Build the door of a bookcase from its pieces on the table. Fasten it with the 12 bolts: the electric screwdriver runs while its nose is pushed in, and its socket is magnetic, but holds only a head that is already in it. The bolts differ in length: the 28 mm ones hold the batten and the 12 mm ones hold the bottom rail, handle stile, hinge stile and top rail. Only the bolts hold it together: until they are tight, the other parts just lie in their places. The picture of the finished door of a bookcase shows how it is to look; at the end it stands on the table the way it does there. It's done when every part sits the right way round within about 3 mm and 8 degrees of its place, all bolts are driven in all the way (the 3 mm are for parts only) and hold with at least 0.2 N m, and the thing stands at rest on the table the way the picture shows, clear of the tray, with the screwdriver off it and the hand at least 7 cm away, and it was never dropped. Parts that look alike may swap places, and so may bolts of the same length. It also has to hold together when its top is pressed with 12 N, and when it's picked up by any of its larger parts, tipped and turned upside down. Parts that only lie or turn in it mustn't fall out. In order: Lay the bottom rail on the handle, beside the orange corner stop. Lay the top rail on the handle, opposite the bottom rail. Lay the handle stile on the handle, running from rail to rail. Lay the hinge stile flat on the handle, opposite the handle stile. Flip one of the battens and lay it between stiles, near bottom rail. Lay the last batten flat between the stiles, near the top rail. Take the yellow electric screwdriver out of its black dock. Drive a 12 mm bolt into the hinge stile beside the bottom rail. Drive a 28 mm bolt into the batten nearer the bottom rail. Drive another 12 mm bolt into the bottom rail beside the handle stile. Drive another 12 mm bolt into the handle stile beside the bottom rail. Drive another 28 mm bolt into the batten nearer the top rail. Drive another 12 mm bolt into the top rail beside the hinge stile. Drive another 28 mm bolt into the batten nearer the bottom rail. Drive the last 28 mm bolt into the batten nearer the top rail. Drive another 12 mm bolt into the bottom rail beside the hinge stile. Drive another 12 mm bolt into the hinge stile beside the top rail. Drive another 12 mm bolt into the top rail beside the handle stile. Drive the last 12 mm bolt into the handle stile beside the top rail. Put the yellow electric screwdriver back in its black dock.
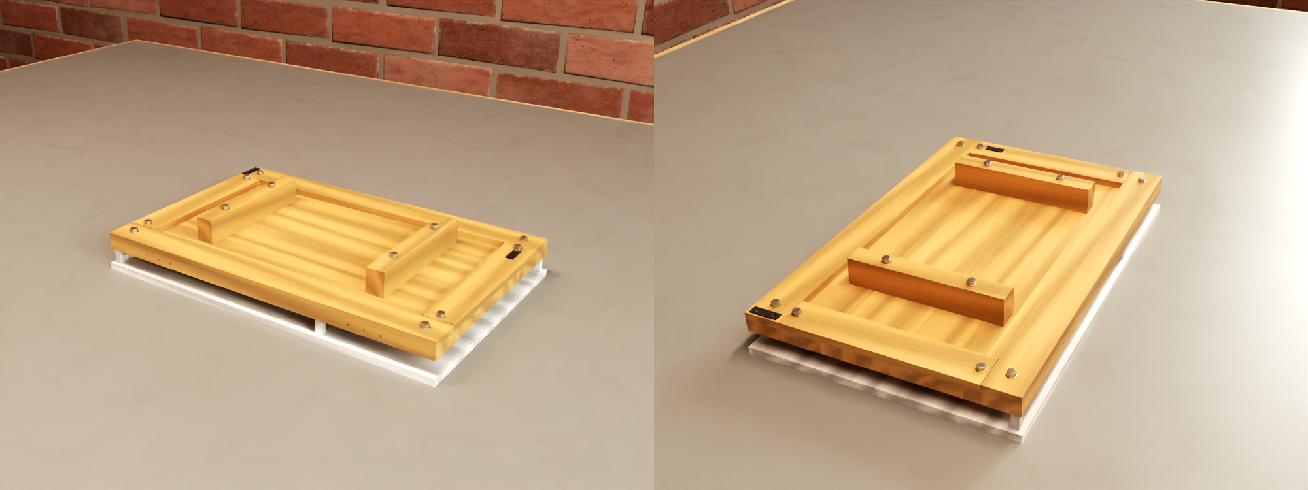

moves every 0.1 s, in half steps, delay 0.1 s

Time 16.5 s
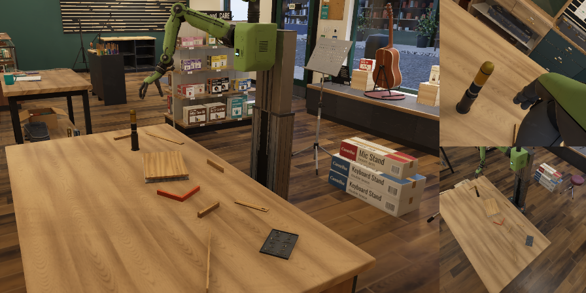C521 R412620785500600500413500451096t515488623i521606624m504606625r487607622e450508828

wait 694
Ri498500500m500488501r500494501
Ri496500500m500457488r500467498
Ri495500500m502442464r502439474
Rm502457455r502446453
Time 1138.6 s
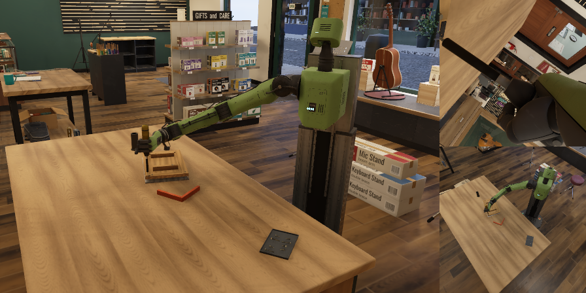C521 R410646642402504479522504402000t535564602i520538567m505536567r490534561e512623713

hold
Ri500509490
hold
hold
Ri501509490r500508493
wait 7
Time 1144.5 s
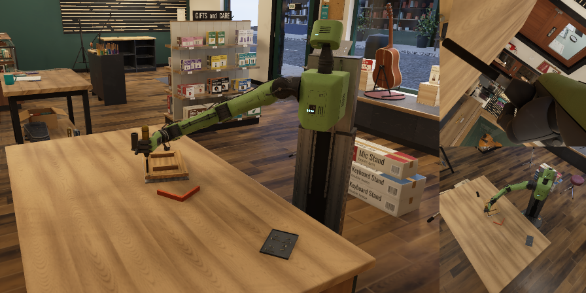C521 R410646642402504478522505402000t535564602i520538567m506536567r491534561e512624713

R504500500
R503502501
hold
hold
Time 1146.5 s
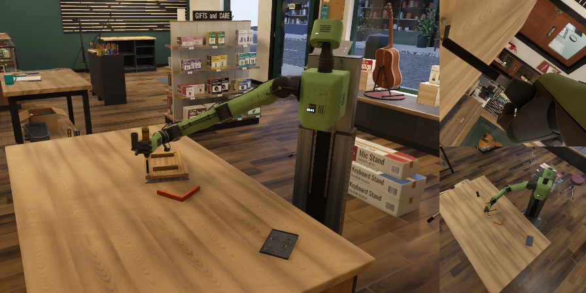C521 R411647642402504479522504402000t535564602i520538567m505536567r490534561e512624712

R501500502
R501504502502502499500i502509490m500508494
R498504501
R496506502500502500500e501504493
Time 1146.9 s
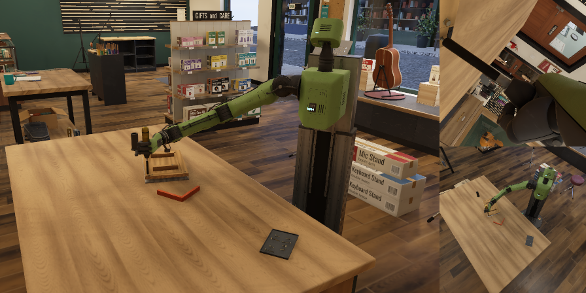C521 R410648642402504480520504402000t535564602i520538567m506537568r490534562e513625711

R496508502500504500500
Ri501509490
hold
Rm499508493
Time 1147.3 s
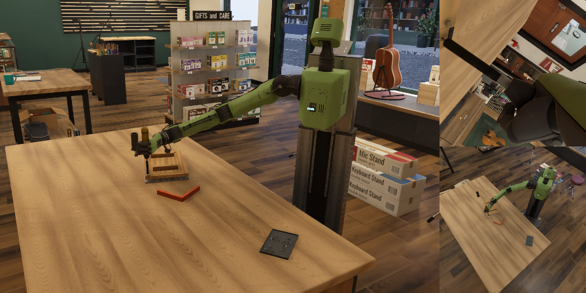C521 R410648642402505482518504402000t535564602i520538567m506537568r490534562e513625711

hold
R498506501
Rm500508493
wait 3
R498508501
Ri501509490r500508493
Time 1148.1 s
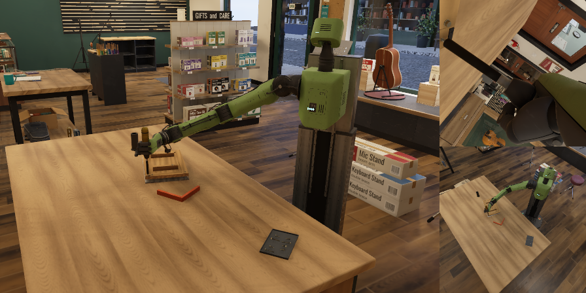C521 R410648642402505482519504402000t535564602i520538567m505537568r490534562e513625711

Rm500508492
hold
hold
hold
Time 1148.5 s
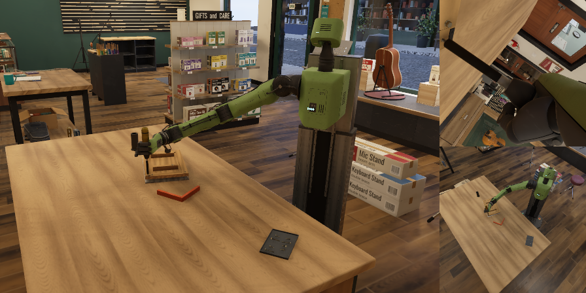C521 R410649643402505482519504402000t535564602i520538567m505536567r491534562e513625711

R497508499
Rm501508493
hold
Rr499507493
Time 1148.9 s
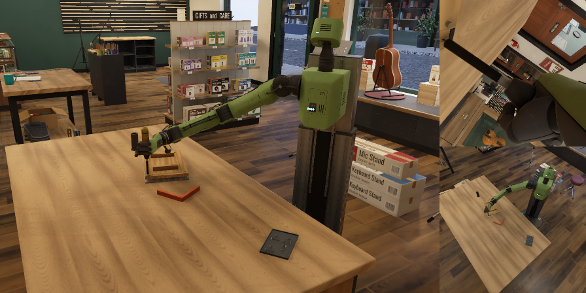C521 R410649643402505482518504402000t535564602i520538567m506536568r491534562e513625711

hold
R496508502
hold
R497510499m500508492
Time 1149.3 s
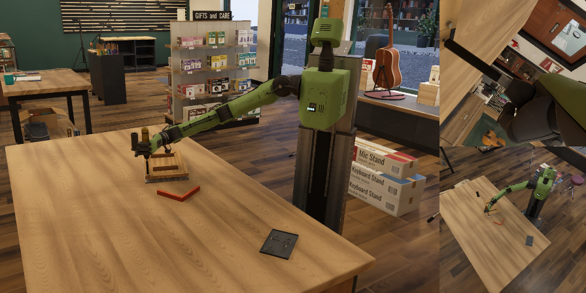C521 R410649643402505482519504402000t535564602i520538567m506537568r490534562e513625711

hold
Rm499508492
hold
hold
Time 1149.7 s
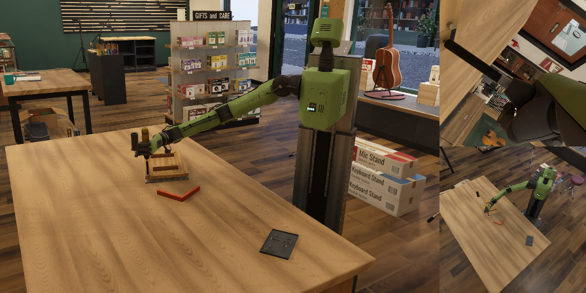C521 R410649643402505482518504402000t535564602i520538567m505536567r490534562e513626711

Rr500507492
hold
hold
R496510500500502500500m500508493
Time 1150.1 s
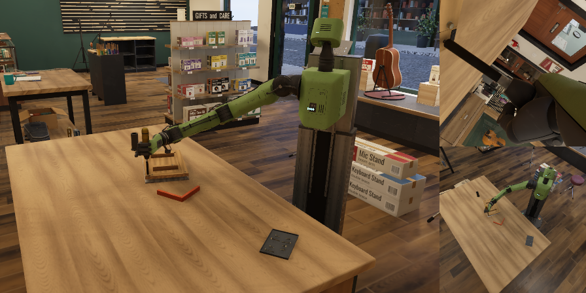C521 R410649643402505482518504402000t535564602i520538567m505536567r491534561e513626711

hold
hold
R497508499501500502500
hold
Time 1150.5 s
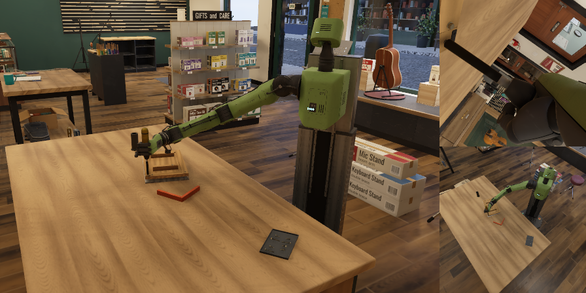C521 R410649643402505483518504402000t535564602i520538567m505536567r491534561e513626711

hold
hold
hold
R497510499r499508493
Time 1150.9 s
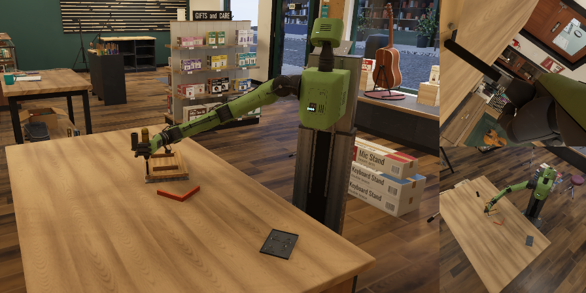C521 R410649643402505483518504402000t535564602i520538567m505536567r491534561e513626711

hold
hold
hold
hold
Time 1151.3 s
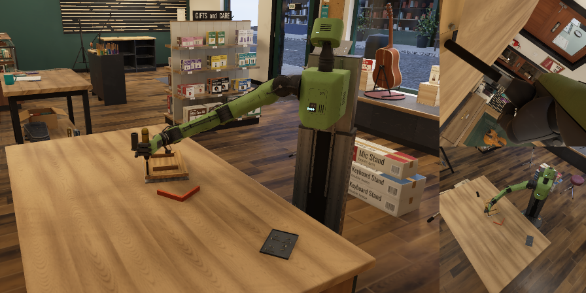C521 R410650643402505483518504402000t535564602i520538567m505536567r490534561e513626710

R496510500m501508493
hold
Ri501509489
hold
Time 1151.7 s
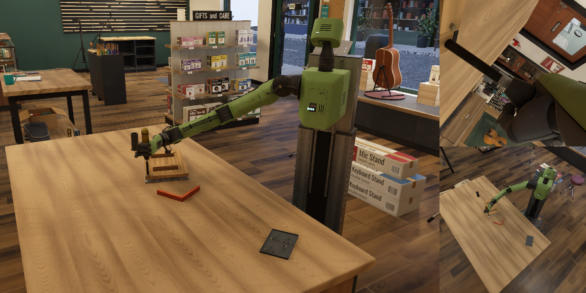C521 R410650643402505483517504402000t535564602i520538567m506536568r491534561e513626710

hold
Rm500508493
hold
hold
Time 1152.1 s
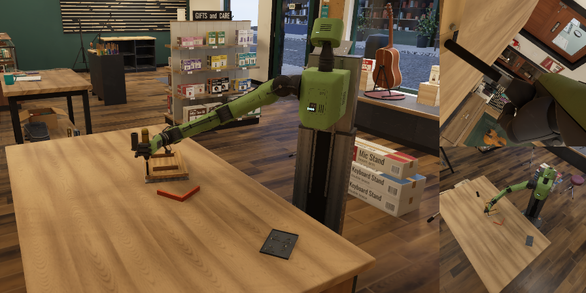C521 R410650643402505482518504402000t535564602i520538568m506537568r490534561e513626710

hold
Rm499508492
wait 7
Rm500508493
hold
hold
Ri501509490
R497506499
R500502500501498502500
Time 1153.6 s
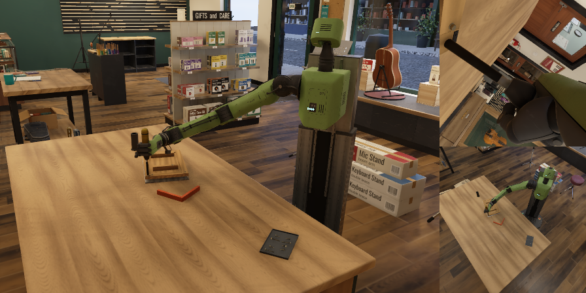C521 R410650643402505483517504402000t535564602i520538567m505536568r490534561e513626710

R502500499501496502500
R502500499m501508492
R498500505495496498500r500508493
R492502516484494492500
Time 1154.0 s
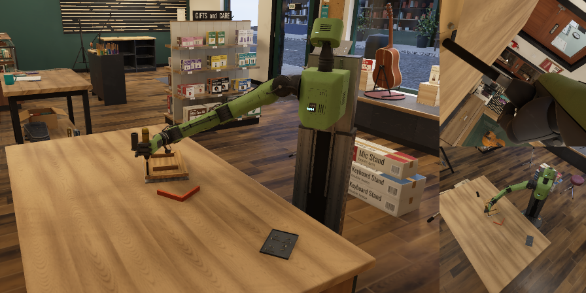C521 R410649643402505481519504402000t535564602i520538567m506536567r490534561e513625711

R488504522476496488500
R486506525475496486500
R488508524477498486500
R489508522478500488500
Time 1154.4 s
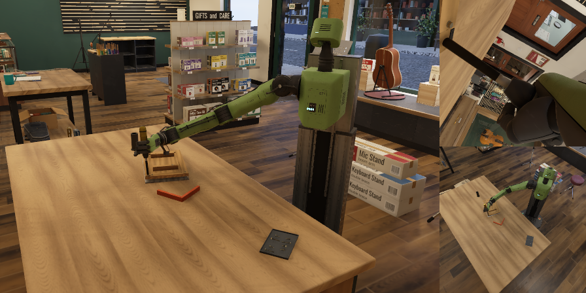C521 R408651647403510477522486403000t535564602i520538568m506536567r491534561e512626709

R489508522480502489500m499508493
R491510521480502489500
R491510519482502488500
R492510518482504488500
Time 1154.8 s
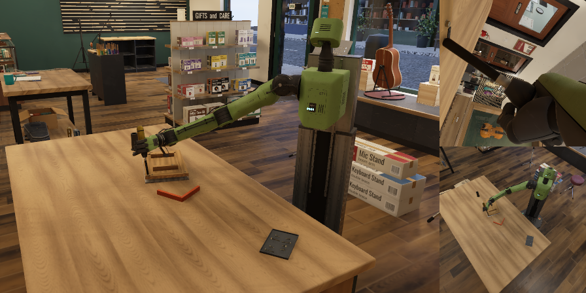C521 R405653651404514476519470407000t535564602i520538568m505536568r491534561e512627705

R495502513487502490500
R497492508491500495500
R500478504497496499500
R503466503503494497500r499508494
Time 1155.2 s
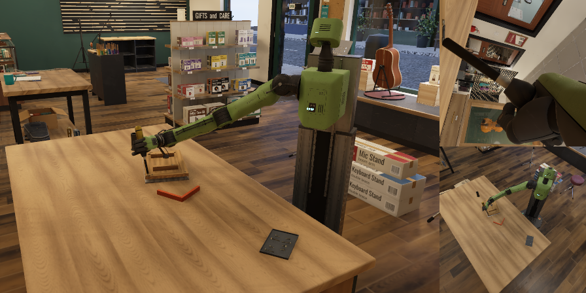C521 R404654654405518475516461410000t535564602i520538567m505536568r491534561e511627703

R506468504510494492500
R510480504514496486500i501509489
R512490504512498487500
hold
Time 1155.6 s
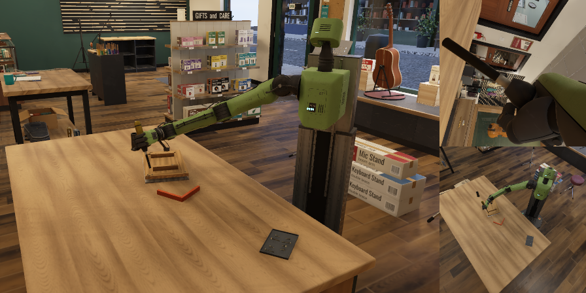C521 R405649654407525473517466408000t535564602i520538567m505536568r491534561e511623710

hold
R502500499502500499500r499507493
hold
hold
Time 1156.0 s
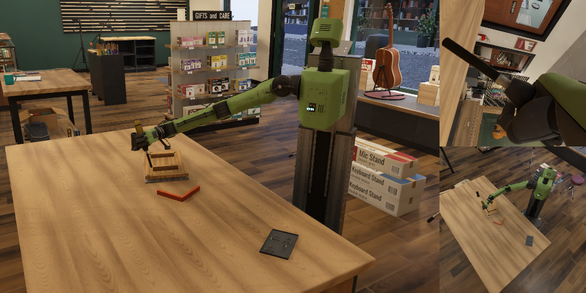C521 R406649654407527474517467407000t535564602i520538567m505536568r490534561e511621712

hold
Rm500508492
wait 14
Rm501508493
hold
hold
Rm500508493
hold
hold
Ri501509490
hold
Rm499508493
hold
hold
hold
hold
hold
hold
hold
hold
Rr500508493
hold
hold
Rm500508493
hold
hold
hold
hold
hold
hold
hold
hold
hold
Rr499507493
hold
Rm500508492
hold
hold
hold
hold
hold
hold
hold
hold
hold
hold
Rm500508493
hold
hold
Rr499508494
hold
hold
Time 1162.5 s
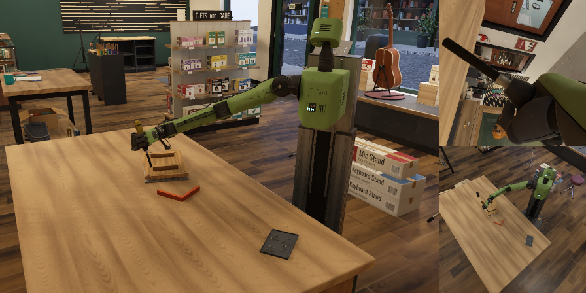C521 R406649654407527474517467407000t535564602i520538567m506536568r490534561e511621712

hold
hold
hold
hold
hold
hold
hold
Rr499507493
hold
hold
hold
hold
hold
Rr500507493
hold
hold
hold
Ri501509489
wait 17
Rr499508494
hold
hold
hold
hold
hold
hold
hold
Rr499507493
Ri501509490
hold
hold
hold
hold
hold
hold
Rm499508492
hold
hold
hold
Rm500508492
hold
hold
hold
Rr500508493
hold
Rm500508493
hold
hold
hold
hold
hold
hold
hold
Rm501508493
hold
hold
hold
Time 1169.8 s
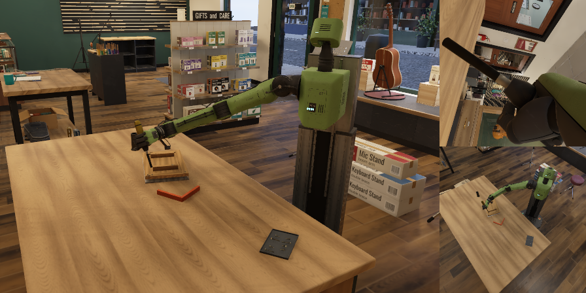C521 R406649654407527474517467407000t535564602i520538567m505536567r491534561e511621712

hold
Rm499508492
hold
Rr499507493
hold
hold
Rm500508493
hold
hold
hold
hold
hold
hold
hold
hold
Ri501509489
hold
hold
Rr499508494
hold
hold
hold
hold
hold
hold
hold
hold
hold
hold
hold
hold
hold
Rr500507493
hold
hold
hold
Ri501509490
hold
hold
hold
Rr499507493
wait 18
Rr499508494
hold
hold
hold
hold
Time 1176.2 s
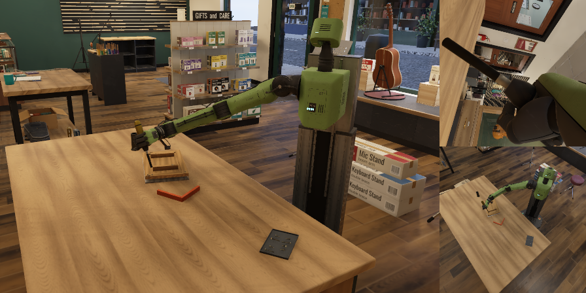C521 R406649654407527474517467407000t535564602i520538567m505536568r491534561e511621712

hold
hold
hold
Rr500507493
hold
hold
hold
hold
hold
hold
hold
hold
hold
Rm500508492
Rr499507493
hold
hold
hold
hold
hold
hold
hold
Rm500508493
hold
hold
hold
hold
hold
hold
Rr499508494
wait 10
Rr500507493
hold
hold
Ri501509489
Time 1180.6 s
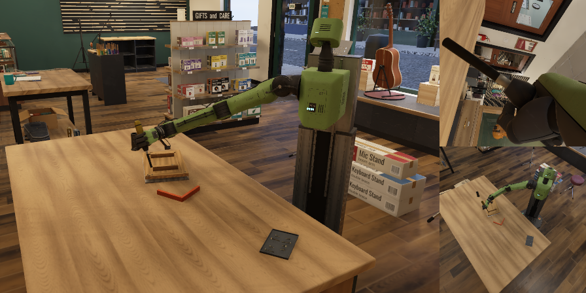C521 R406649654407527474517467407000t535564602i520538567m506536568r491534561e511621712

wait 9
Rr499507493
hold
hold
Rm499508493
hold
hold
hold
hold
hold
hold
hold
Rm500508492
hold
Rr499508494
hold
Ri501509490
hold
Rm501508493
hold
hold
hold
Rm500508493
hold
Rr500507493
hold
hold
Rm499508493
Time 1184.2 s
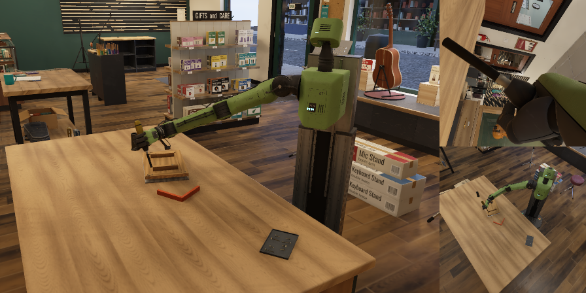C521 R406649654407527474517467407000t535564602i520538567m505536567r491534561e511621712

hold
hold
hold
hold
hold
Rm500508492
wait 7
Rr499507493
Rm500508493
hold
hold
hold
hold
hold
Rr499508494
hold
hold
R504496498 B500500502
R507496491 B500500508
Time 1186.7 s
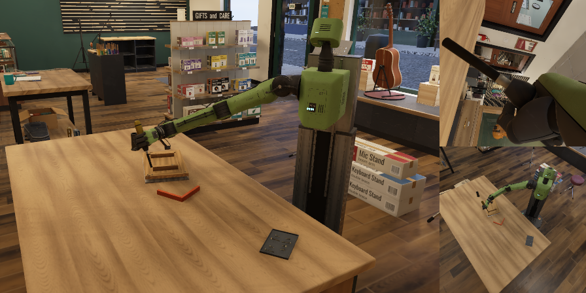C521 R406649654407527474517467407000t535564602i520538567m505536568r490534561e511621712

R511496474500498500500 B500500518
R520494455498496501500 B500500529
R528494441498496501500 B500500539
R531494440498496501500 B500500547
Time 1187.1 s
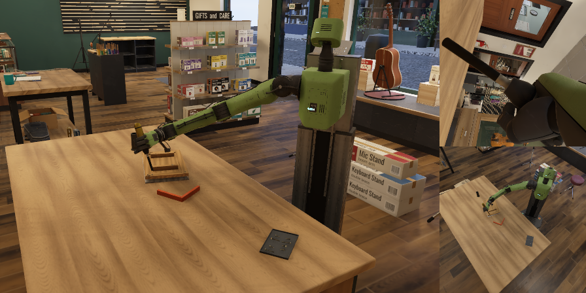C521 R409648640409526468523467408000t535564602i520538567m505536568r490534561e510622707

R534494447498496501500 B500500555
R533494454496494502500 B500500562
R533494460r500507493 B500500569
R533494465497496499500 B500500574
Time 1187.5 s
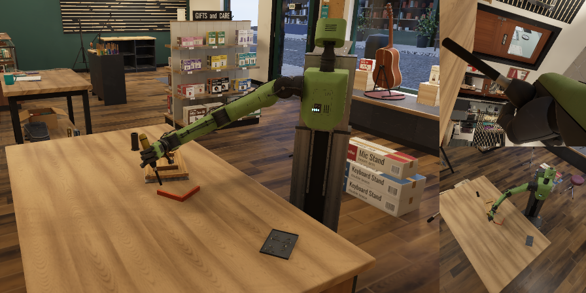C521 R425648596416524451540465415000t535564602i520538567m505536568r490534561e508625687

R532496472497496499500 B500500578
R526496479 B500500582
R522496485498498501500 B500500585
R519496488 B500500586
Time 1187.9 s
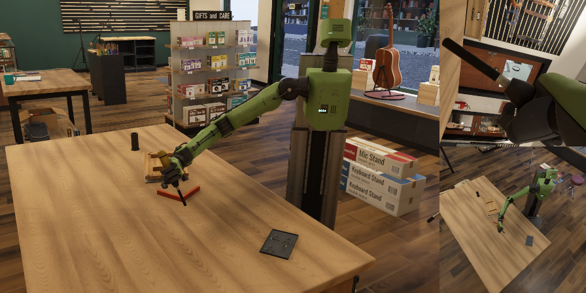C521 R454647549430523432559464428000t535564602i520538567m505536567r491534561e510628659

R515498494 B500500585
R506496500 B500500583
R498498505 B500500581
R492498506 B500500577
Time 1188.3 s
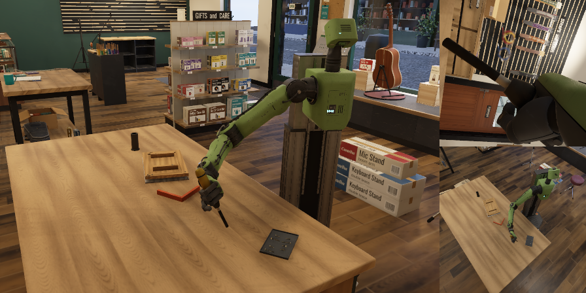C521 R494647509450522416575464445000t535564602i520538567m505536567r491534561e518629631

R483498507502500499500 B500500573
R478498509 B500500567
R471498510504502500500 B500500560
R461500510r499507494 B500500552
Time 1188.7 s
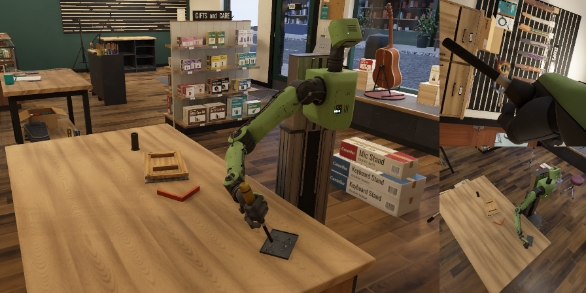C521 R529647485469522408585464462000t535564602i520538567m505536567r491534561e529628609

R454498508504504500500 B500500544
R449498508504504500500 B500500535
R445500508504504500500 B500500526
R440502507504504500500 B500500516
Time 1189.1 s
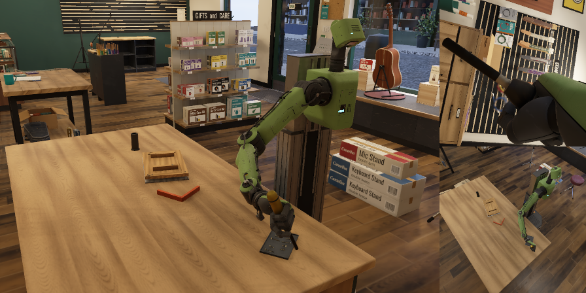C521 R546648474478525406589465471000t535564602i520538567m505536567r491534561e537625597

R437502509504506500500 B502500506
R437502509 B511500500
R449500508503504501500 B524500499
R472502501 B532500499
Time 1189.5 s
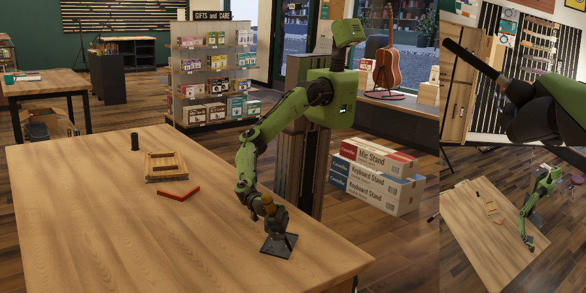C521 R539648473478526406589466470000t535564602i520538567m505536567r491534561e538622592

R492504497503502501500 B528500500
B515500500
hold
hold
